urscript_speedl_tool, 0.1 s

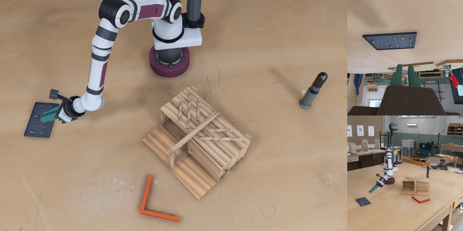R -459 986 557, -82 56 9, -18 -11 -98, 12. Camera 1090, -1 87 49, 100 1 0

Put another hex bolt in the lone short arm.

speedl(in_tool([-0.006, -0.116, 0.198, -0.22, -0.34, -0.48]), a=5)
rq_move(216)
